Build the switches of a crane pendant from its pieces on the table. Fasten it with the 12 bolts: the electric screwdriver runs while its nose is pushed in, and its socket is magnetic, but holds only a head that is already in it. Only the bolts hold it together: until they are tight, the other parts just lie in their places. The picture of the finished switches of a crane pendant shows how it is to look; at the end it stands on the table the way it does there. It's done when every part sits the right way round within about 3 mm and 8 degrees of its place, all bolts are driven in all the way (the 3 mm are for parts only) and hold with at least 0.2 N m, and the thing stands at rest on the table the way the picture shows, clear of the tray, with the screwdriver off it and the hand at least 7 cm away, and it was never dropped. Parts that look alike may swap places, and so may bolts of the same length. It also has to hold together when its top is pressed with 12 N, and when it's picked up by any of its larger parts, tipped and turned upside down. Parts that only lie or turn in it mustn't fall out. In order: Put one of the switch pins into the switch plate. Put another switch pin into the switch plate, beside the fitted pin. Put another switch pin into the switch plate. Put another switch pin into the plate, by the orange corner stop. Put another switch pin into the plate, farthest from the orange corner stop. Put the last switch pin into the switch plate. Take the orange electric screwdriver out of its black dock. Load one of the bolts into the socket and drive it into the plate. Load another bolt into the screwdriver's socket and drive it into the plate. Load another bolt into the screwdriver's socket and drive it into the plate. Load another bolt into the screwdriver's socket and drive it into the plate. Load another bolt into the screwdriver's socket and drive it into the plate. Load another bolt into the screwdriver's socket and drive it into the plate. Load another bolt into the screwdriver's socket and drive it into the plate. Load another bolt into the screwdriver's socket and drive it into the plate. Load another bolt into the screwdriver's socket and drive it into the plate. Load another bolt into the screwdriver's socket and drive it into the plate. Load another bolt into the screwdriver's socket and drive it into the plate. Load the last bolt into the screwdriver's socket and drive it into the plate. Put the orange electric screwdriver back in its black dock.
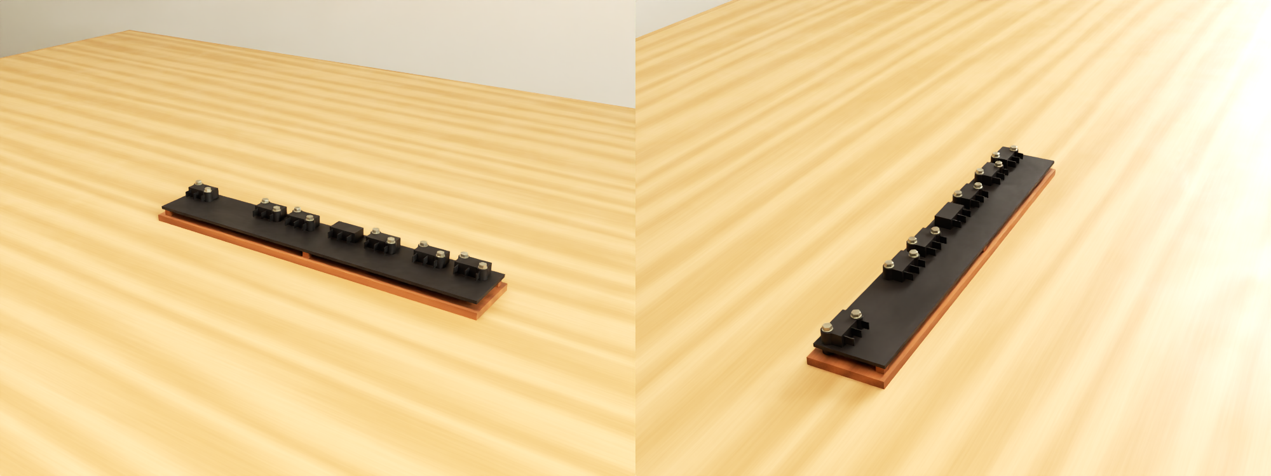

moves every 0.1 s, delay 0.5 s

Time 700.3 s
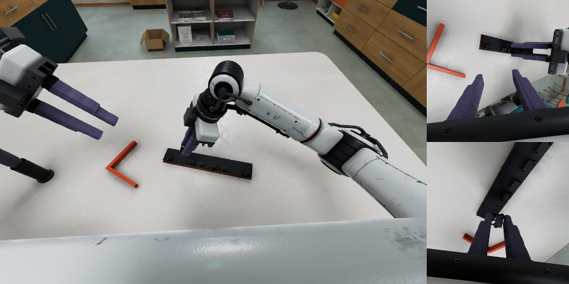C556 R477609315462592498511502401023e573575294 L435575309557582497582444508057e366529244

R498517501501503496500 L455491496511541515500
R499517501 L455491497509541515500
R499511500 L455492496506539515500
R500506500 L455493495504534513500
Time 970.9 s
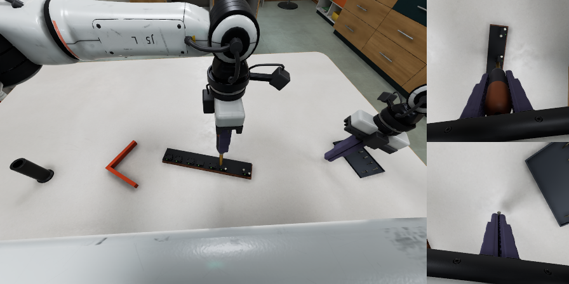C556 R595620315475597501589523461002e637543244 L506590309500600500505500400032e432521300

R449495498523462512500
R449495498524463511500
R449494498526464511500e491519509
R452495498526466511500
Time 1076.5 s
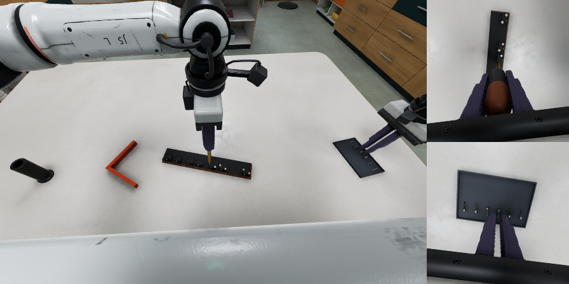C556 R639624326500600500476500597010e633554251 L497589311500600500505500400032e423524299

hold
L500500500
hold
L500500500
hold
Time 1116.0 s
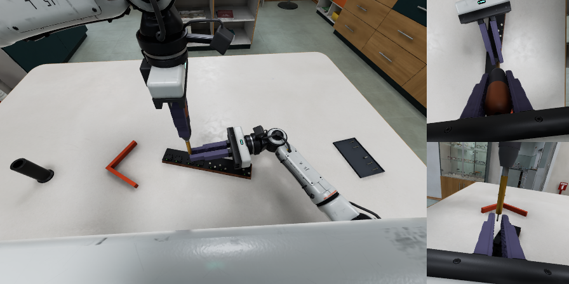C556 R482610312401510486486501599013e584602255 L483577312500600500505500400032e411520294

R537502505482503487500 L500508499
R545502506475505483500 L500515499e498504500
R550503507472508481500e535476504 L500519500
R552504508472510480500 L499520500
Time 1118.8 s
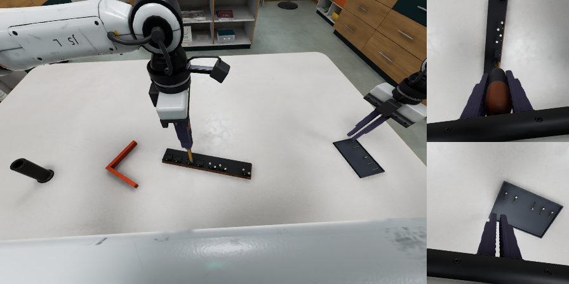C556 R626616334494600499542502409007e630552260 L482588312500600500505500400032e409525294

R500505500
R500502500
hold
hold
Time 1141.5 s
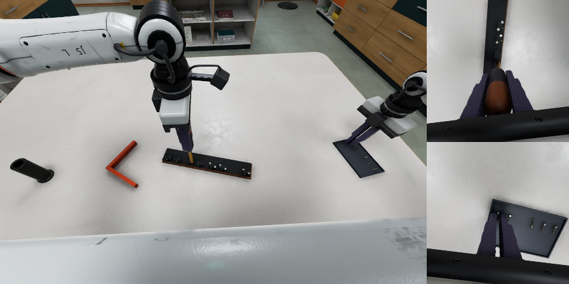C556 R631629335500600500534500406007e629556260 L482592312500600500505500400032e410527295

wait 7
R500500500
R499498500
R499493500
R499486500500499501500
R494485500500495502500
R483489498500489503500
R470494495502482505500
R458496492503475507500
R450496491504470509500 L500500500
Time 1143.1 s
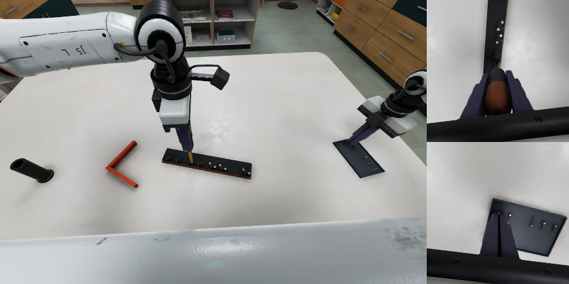C556 R631627335500600500534500406002e629555260 L482592312500600500505500400032e410527295

R447497491505469509500
R447497491507469509500
R446496492508469509500e500505495
R446496492509469509500
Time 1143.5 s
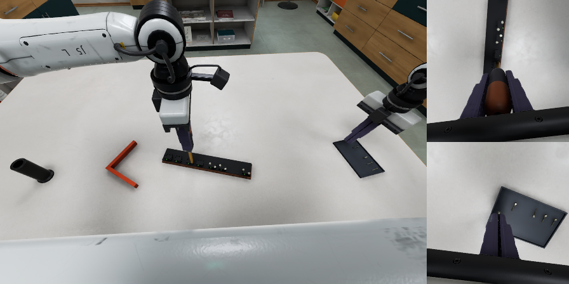C556 R624623334496600501549503413002e630553258 L482592312500600499505499400032e410527295

R446497492510470509500
R446497493511470508500
R446496492512470507500
R447496491513471507500
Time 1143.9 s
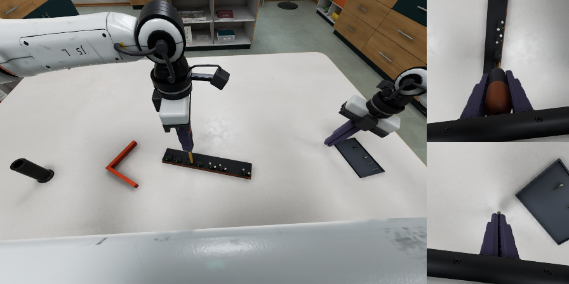C556 R601621330482598504582517445002e632553254 L482592312500600500505500400032e410527295

R447497491514472508500
R447497491515472507500
R446497492516472507500
R447496493518473507500
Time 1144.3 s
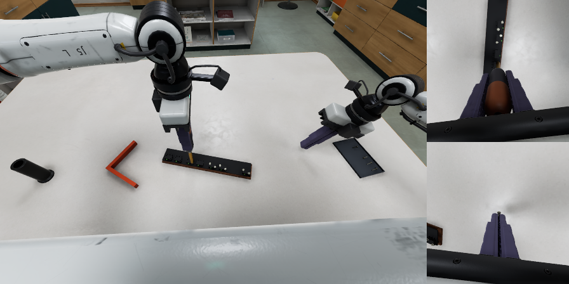C556 R577620327468594507594533491002e631556254 L482592312500600500505500400032e410527295

R449495493519474506500
R450495492520474506500
R449495492520475506500
R450496492520476505500
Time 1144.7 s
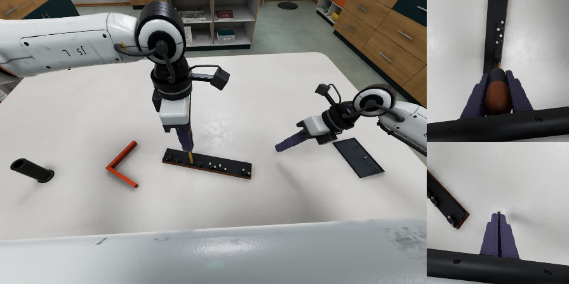C556 R554618323455589510584538539002e629561255 L482592312500600500505500400032e410527295

R452498492520478505500
R459502494517483504500
R470508497511490503500
R480513499505495501500
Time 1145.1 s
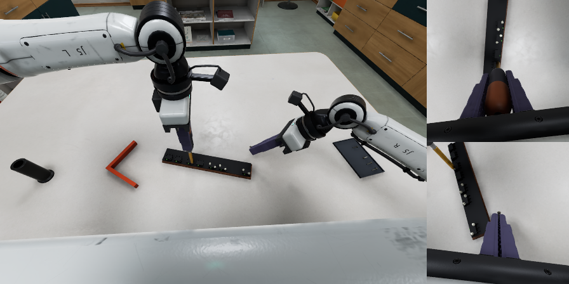C556 R531616319442581513555527579002e623569258 L482592312500600500505500400032e410527295

R486516500
R491515502
R494512502
R497509501
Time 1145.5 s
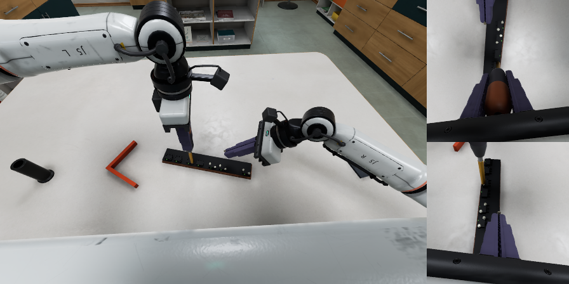C556 R510616316432572514525504597002e616577262 L482592312500600500505500400032e410527295

R497507500
R498506500
R500507500
hold
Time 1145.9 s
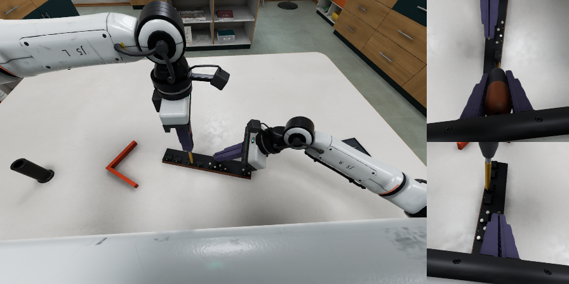C556 R503621316431571514521500598002e610582263 L482592312500600500505500400032e410527295

hold
hold
hold
hold
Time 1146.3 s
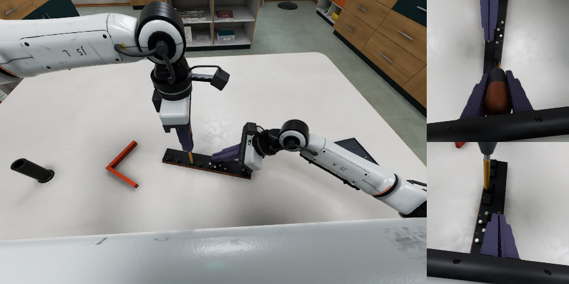C556 R501624317431571515521500598002e609583263 L482592312500600500505500400032e410527295

hold
L500502501
L500504501
L500505501
L500505500
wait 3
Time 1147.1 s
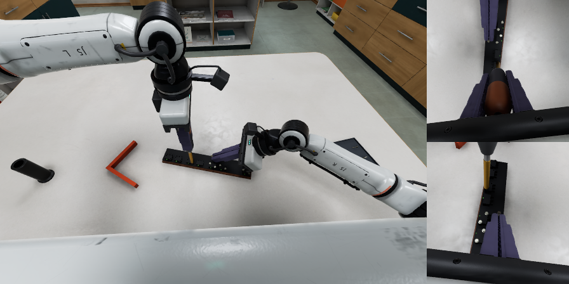C556 R501624317430570515521500598002e609583263 L482592312500600500505500400032e410527295

hold
L500504501
L500505501
hold
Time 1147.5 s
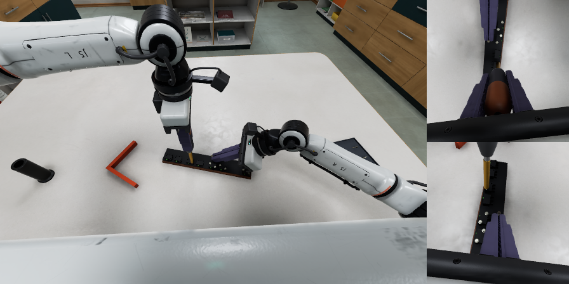C556 R501624317430570515521500598002e609583263 L482593312500600500505500400032e410528295

L500505500
L500505500
L500506501
hold
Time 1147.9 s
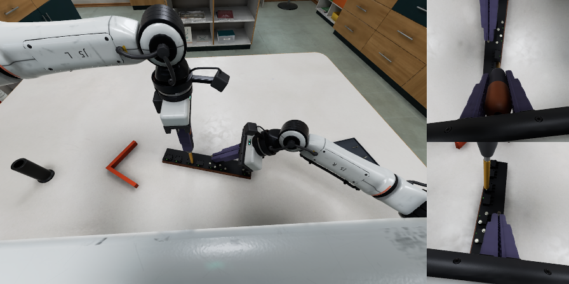C556 R501624317430570515521500598002e609583263 L482593312500600500505500400032e410528295

hold
hold
hold
hold
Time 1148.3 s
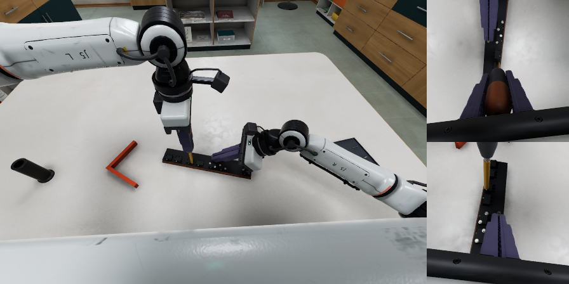C556 R501624317430570515521500598002e609583263 L482593312500600500505500400032e410528295

L500506500
hold
hold
hold
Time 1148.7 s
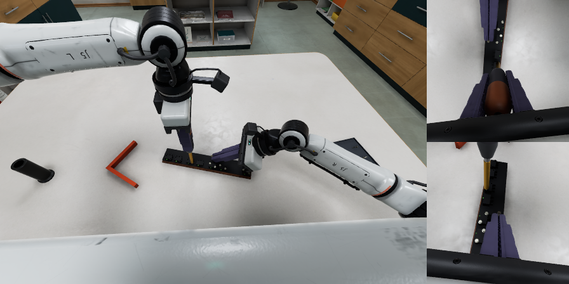C556 R501624317430570515521500598002e609583263 L482594312500600500505500400032e410528295

hold
hold
hold
hold
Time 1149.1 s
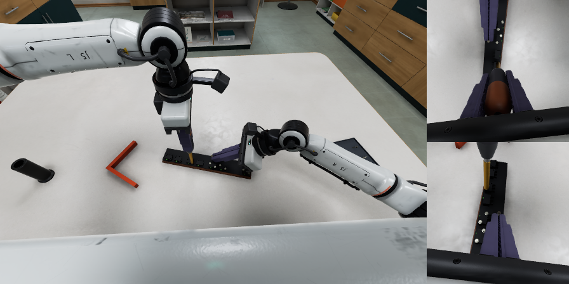C556 R501624317430570515521500598002e609584264 L482594312499600500505500400032e410528295

hold
L500506501
hold
hold
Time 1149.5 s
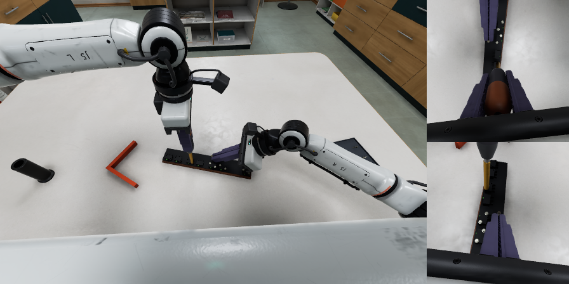C556 R501624317430570515521500598002e609584263 L482594312499600500505500400032e410528295

hold
hold
hold
hold
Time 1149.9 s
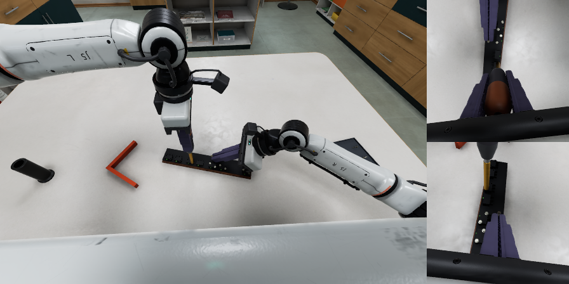C556 R501624317430570515521500598002e609583263 L482594312500600500505500400032e410528295

hold
L500506500
hold
hold
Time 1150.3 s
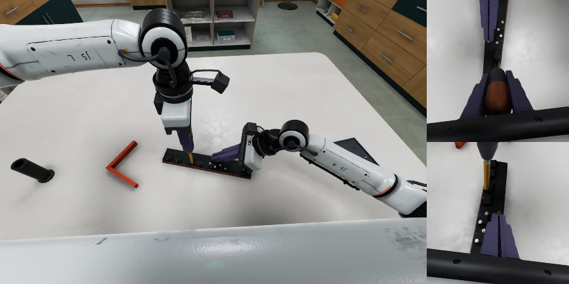C556 R501624317430570515521500598002e609584263 L482594312499600500505500400032e410528295

hold
hold
hold
hold
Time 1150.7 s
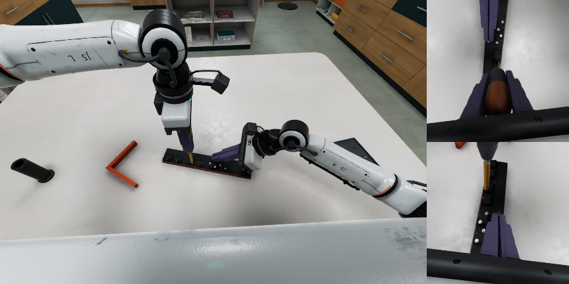C556 R501624317430570515521500598002e609583263 L482594312499600500505500400032e410528295

hold
L500506501
hold
hold
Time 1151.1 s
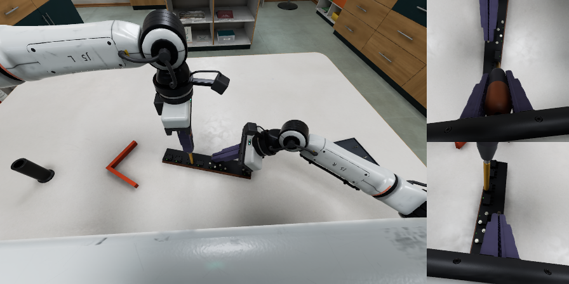C556 R501624317430570515521500598002e609583263 L482594312499600500505500400032e410528295

hold
hold
hold
hold
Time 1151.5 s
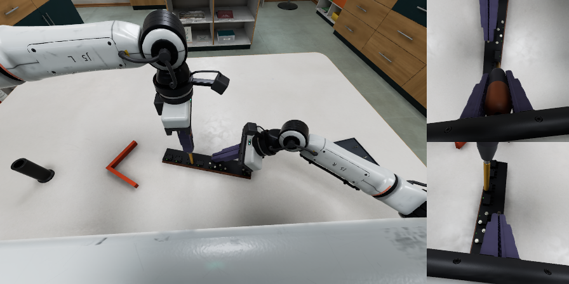C556 R501624317430570515521500598002e609583263 L482594312499600500505500400032e410528295

L500506500
hold
hold
hold
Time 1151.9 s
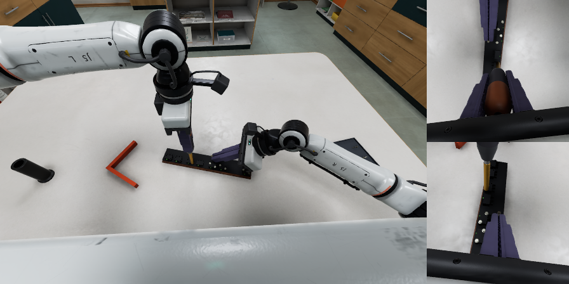C556 R501624317430570515521500598002e609584263 L482595312499600500505500400032e410528295

hold
hold
hold
hold
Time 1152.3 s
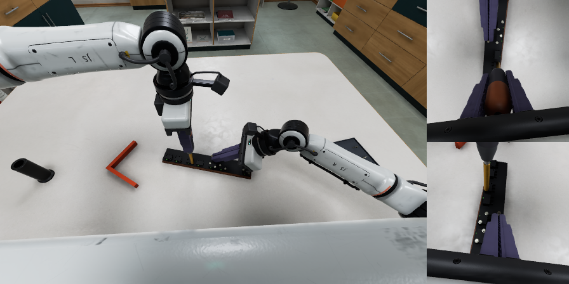C556 R501624317430570515521500598002e609584263 L482595312499600500505500400032e410529295

hold
hold
hold
hold
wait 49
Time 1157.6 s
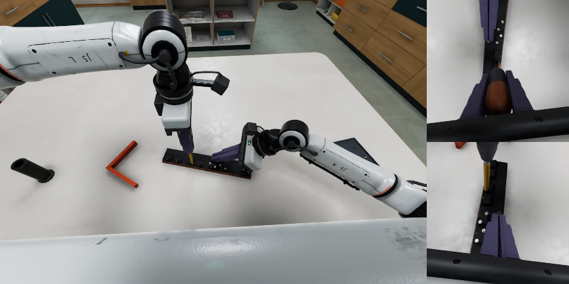C556 R501624317430570515521500598002e609583263 L482595312499600500505500400032e410529295

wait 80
L500505501
L500503501
L500499500
L500494500
L500490500
L501484500
R501506500 L501481501
R502504500 L500480501500499500500
R503500500 L499480501500492500500
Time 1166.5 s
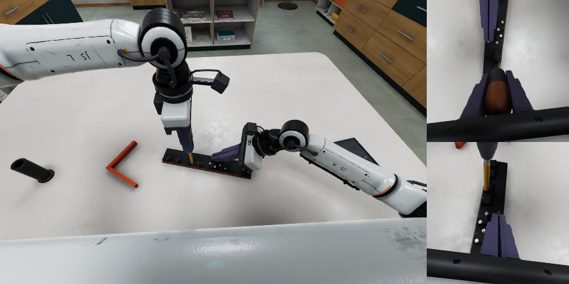C556 R501624317430570515521500598002e609583263 L482594312499600500505500400032e410528295

R505494500 L498484501500481500500
R502488501500499502500 L497486503500468500500
R497486501500497506500 L495487504500457500500
R490488500500493512500 L494487504500451500500
